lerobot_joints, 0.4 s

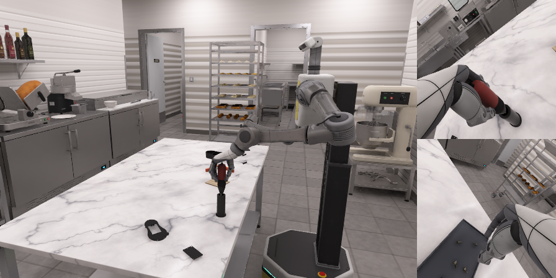R joints 9 16 17 91 -12 -77 45, 527 -581 807, 0 0 -100, 51 -86 0, 3, tips 17 37 122, 19 65 124, 7 47 80, -11 44 72. L joints -32 72 12 119 57 -42 22, 427 587 945, 4 -2 -100, -100 -1 -4, 26, tips 15 -30 134, 27 -75 136, 7 -70 135, -11 -68 131. Torso joints 803. Base. Camera 140 1751 1424, 28 -93 -24, -96 -29 0
{"right_j1.pos": 8.8, "right_j2.pos": 16.4, "right_j3.pos": 17.5, "right_j4.pos": 90.9, "right_j5.pos": -12.4, "right_j6.pos": -77.2, "right_j7.pos": 44.7, "right_grip.pos": 3, "right_thumb_x.pos": 17.4, "right_thumb_y.pos": 36.6, "right_thumb_z.pos": 122.1, "right_index_x.pos": 18.7, "right_index_y.pos": 64.8, "right_index_z.pos": 123.8, "right_middle_x.pos": 7.0, "right_middle_y.pos": 47.0, "right_middle_z.pos": 80.2, "right_ring_x.pos": -10.6, "right_ring_y.pos": 43.7, "right_ring_z.pos": 71.6, "left_j1.pos": -32.2, "left_j2.pos": 72.1, "left_j3.pos": 12.4, "left_j4.pos": 119.3, "left_j5.pos": 56.6, "left_j6.pos": -42.5, "left_j7.pos": 22.0, "left_grip.pos": 25, "left_thumb_x.pos": 15.3, "left_thumb_y.pos": -30.4, "left_thumb_z.pos": 133.6, "left_index_x.pos": 26.6, "left_index_y.pos": -74.7, "left_index_z.pos": 135.6, "left_middle_x.pos": 7.2, "left_middle_y.pos": -69.9, "left_middle_z.pos": 135.0, "left_ring_x.pos": -11.0, "left_ring_y.pos": -67.8, "left_ring_z.pos": 131.2, "t1.pos": 802.6, "forward.pos": 0.0, "left.pos": 0.0, "turn_left.pos": 0.0}

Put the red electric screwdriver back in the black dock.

{"right_j1.pos": 8.8, "right_j2.pos": 16.4, "right_j3.pos": 17.5, "right_j4.pos": 90.9, "right_j5.pos": -12.4, "right_j6.pos": -77.1, "right_j7.pos": 44.7, "right_grip.pos": 3, "right_thumb_x.pos": 17.3, "right_thumb_y.pos": 36.1, "right_thumb_z.pos": 122.1, "right_index_x.pos": 18.2, "right_index_y.pos": 64.9, "right_index_z.pos": 123.9, "right_middle_x.pos": 7.0, "right_middle_y.pos": 46.9, "right_middle_z.pos": 80.2, "right_ring_x.pos": -10.6, "right_ring_y.pos": 43.0, "right_ring_z.pos": 71.3, "left_j1.pos": -31.5, "left_j2.pos": 71.5, "left_j3.pos": 11.4, "left_j4.pos": 118.7, "left_j5.pos": 56.2, "left_j6.pos": -42.0, "left_j7.pos": 21.7, "left_grip.pos": 10, "left_thumb_x.pos": 25.3, "left_thumb_y.pos": -70.2, "left_thumb_z.pos": 115.6, "left_index_x.pos": 21.4, "left_index_y.pos": -40.8, "left_index_z.pos": 120.7, "left_middle_x.pos": 7.4, "left_middle_y.pos": -63.3, "left_middle_z.pos": 132.6, "left_ring_x.pos": -11.1, "left_ring_y.pos": -68.2, "left_ring_z.pos": 131.3, "t1.pos": 802.7, "forward.pos": 0.0, "left.pos": 0.0, "turn_left.pos": 0.0}
